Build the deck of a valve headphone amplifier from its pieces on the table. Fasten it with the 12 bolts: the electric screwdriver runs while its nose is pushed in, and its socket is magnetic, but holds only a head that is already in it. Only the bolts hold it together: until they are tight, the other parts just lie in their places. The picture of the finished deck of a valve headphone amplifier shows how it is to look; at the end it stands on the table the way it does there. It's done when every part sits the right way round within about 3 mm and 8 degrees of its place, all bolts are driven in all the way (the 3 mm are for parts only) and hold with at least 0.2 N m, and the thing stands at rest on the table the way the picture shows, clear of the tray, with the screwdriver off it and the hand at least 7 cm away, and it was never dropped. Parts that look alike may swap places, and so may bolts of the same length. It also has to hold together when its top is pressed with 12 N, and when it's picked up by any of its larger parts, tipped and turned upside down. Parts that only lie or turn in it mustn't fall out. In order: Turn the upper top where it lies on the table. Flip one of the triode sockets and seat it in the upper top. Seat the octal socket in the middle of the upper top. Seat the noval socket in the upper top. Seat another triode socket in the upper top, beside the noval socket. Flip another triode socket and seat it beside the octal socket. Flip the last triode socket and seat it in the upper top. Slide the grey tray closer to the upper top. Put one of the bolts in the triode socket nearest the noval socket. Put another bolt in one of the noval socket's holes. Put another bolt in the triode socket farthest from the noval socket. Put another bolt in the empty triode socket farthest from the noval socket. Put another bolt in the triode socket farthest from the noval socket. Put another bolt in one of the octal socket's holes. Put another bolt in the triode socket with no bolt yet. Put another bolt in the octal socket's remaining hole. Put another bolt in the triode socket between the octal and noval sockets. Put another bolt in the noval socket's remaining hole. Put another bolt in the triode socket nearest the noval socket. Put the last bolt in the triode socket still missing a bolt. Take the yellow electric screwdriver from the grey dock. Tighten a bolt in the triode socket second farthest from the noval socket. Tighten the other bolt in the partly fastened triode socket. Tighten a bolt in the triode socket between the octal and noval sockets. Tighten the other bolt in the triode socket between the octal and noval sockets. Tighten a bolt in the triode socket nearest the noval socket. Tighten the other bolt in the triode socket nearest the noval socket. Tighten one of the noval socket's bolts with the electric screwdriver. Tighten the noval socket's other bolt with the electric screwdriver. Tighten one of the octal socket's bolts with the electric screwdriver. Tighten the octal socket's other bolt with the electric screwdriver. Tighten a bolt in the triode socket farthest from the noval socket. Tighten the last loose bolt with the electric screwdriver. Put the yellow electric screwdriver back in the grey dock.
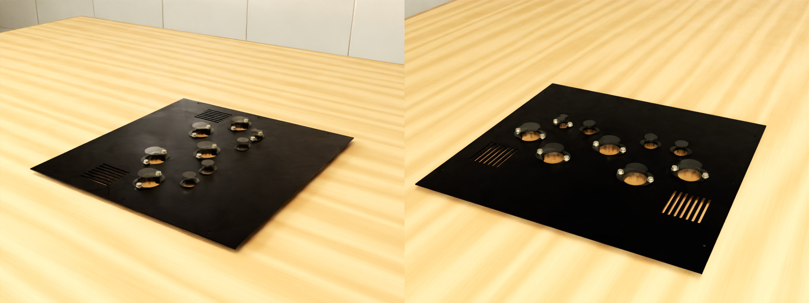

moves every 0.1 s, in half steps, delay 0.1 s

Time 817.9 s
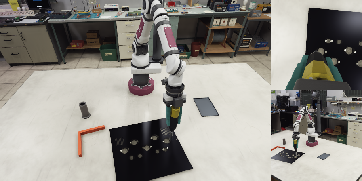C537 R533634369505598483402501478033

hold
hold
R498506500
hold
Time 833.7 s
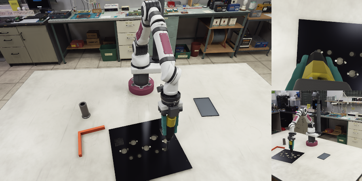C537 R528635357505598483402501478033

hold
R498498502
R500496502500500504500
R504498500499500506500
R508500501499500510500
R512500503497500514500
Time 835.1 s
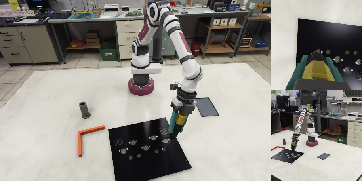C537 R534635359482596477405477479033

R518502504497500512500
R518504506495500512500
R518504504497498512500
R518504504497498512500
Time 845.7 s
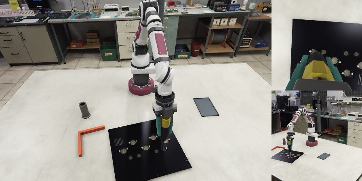C537 R522635357504598482402500478033

hold
hold
hold
hold
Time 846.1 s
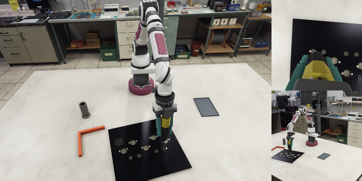C537 R522635357505598482403500477033

hold
hold
hold
hold
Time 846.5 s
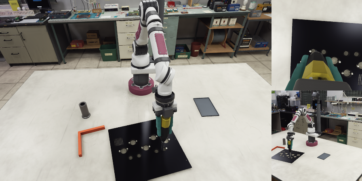C537 R522635357504598482402500478033

hold
hold
hold
hold
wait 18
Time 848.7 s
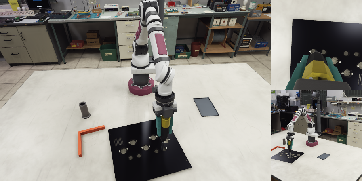C537 R522635357504598482402500478033

hold
hold
hold
hold
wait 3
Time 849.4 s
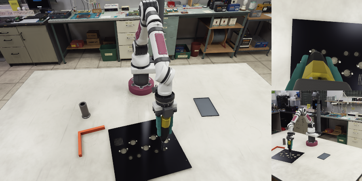C537 R522635357504598482402500478033

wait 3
R500502500
R500496500
R498496500500500498500
R496498500500500496500
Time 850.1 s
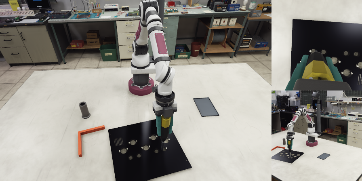C537 R522634356504598482402500478033

R490500499503500492500
R486500497505500488500
R484500496505500486500
R482500496503500486500
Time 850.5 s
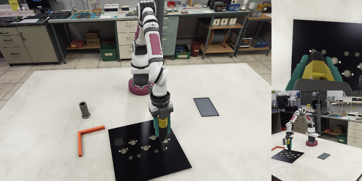C537 R520634356512598484403508478033

R484502496503502486500
R484500494503502486500
R484502494503500486500
R482502494503500486500
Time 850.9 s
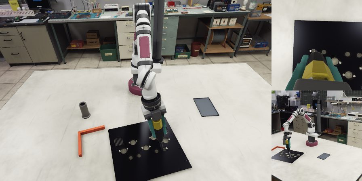C537 R517635355522597487404519479033

R482502494503500486500
R482502494503500488500
R482502494501500488500
R482502496501502488500
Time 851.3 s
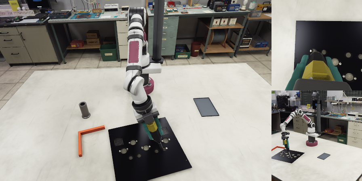C537 R514635354533594490407530479033

R482502496503502488500
R484504496503500488500
R486502497503500490500
R488500497501500494500
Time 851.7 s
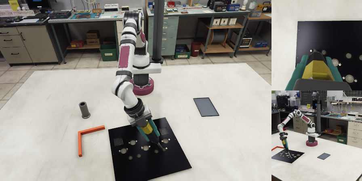C537 R511636353543590492411540480033

R490496497
R494492497500500502500
R500486500499500506500
R506482503497500510500
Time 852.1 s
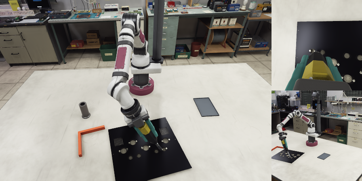C537 R509636353543590492411541480033

R506476505497500514500
R503474506497500514500
R499472512496500518500
R496476516494500526500
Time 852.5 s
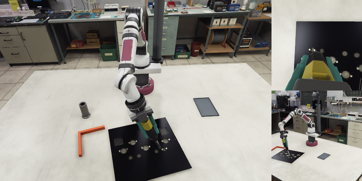C537 R510631354534593489407532479033

R496482518493500533500
R496490518493500535500
R496496516493500529500
R499502512494498522500
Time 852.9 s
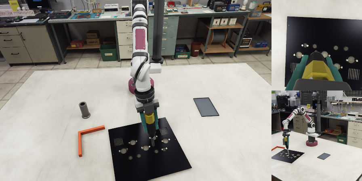C537 R509629357512598484403509478033

R499504508497498514500
hold
hold
hold
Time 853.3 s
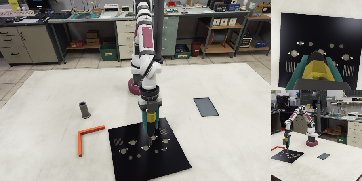C537 R509629359504598482403500478033

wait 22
R502500496
R503506490
R503510488
R501510492
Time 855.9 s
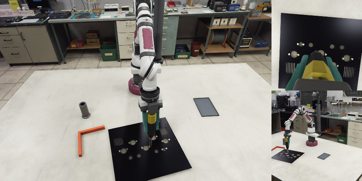C537 R509631358504598483403500478033

R500508498
R500506502
R498504504
R497502506
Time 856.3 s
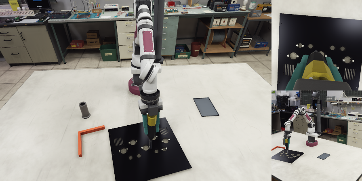C537 R509633357505598482403500478033

R497498506
hold
R500494502
R500488500
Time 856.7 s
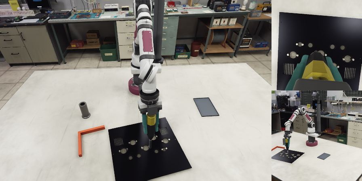C537 R509633358505598482403500478033

R500484500
R498482500
R498486500
hold
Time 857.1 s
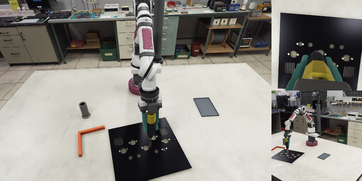C537 R509630358505598482403500478033

hold
hold
hold
hold
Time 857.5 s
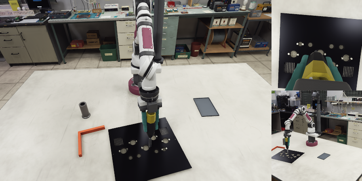C537 R509630358505598482403500478033

hold
hold
hold
hold
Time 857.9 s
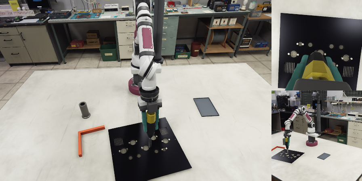C537 R509630358505598482403500478033

hold
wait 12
R499502506
R499510512
R499510512
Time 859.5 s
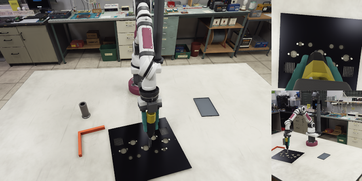C537 R509630359505598482403500478033

R499506506
hold
R498500500
R498500498
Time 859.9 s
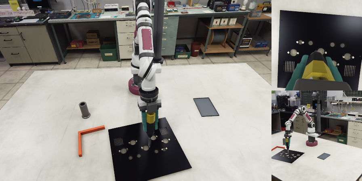C537 R509632360505598482403500478033

R498502500
hold
R500500502
hold
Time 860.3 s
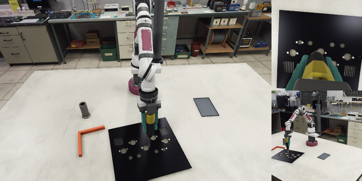C537 R508633360505598482403501478033

hold
hold
R500498502
hold
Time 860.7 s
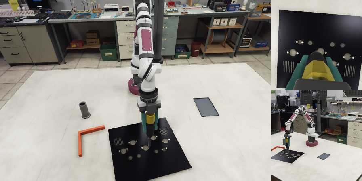C537 R508633360505598482403500478033

hold
hold
hold
R500500500
R500502500
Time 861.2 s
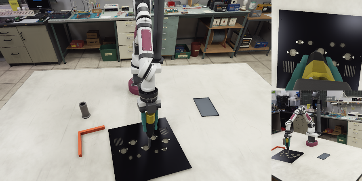C537 R508633360505598482403500478033

R500502500
R500504500
R500508500
R500510500
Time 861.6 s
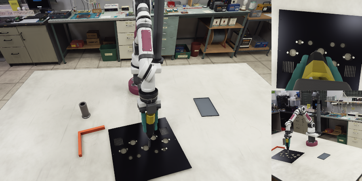C537 R508633360505598482403501478033

hold
hold
hold
hold
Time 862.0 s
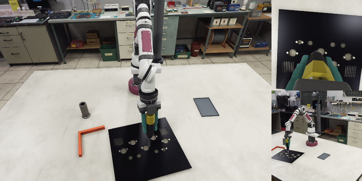C537 R508634360505598482403501478033

hold
R500506500
hold
hold
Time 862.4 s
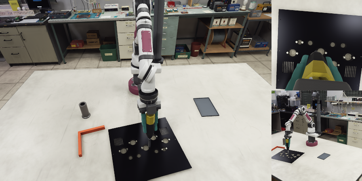C537 R508634360505598482403501478033

R498506500
hold
hold
R500506500
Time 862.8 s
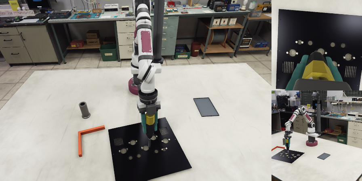C537 R508634360505598482403501478033

R500506500
hold
hold
hold
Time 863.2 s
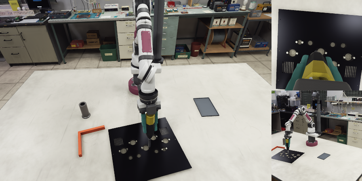C537 R508634360505598482403501478033

hold
hold
R500506500
hold
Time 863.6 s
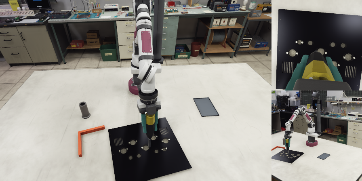C537 R508634360505598482403501478033

R500506500
hold
hold
R500506500
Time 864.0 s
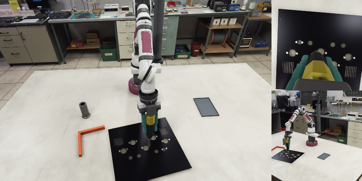C537 R508635360505598482403501478033

hold
hold
hold
hold
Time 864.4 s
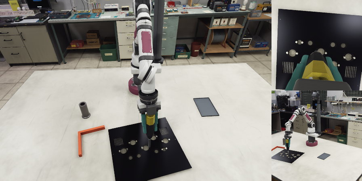C537 R508635360505598482403501478033

hold
hold
hold
hold
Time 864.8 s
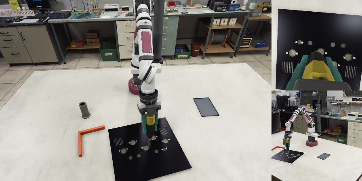C537 R508635360505598482403501478033

hold
hold
hold
hold
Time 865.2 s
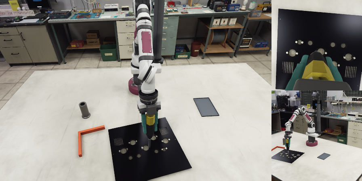C537 R508635360505598482403501477033

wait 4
R500502500
R498498500
R500496500500502502500
R504498500497502506500
R508500503497500510500
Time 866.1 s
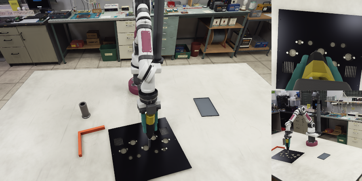C537 R508634360505598482402501478033

R512500503497498512500
R516500504497500514500
R518502504496500516500
R518502504496500516500
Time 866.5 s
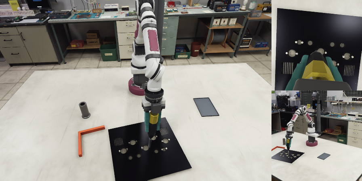C537 R511634361496598480403492478033

R516502504497500514500
R516502504497498512500
R516504504497498512500
R518504506497500514500
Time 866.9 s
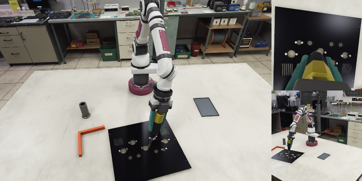C537 R514634362485596478404480479033

R518504506497500514500
R516504506497500512500
R516504506499500512500
R516506506499500512500
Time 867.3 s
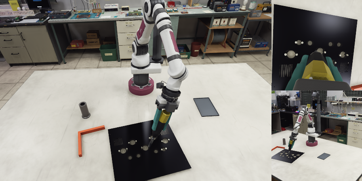C537 R517635362474593475407468480033

R518506506499500512500
R516506506499500508500
R512502503500500504500
R510502503
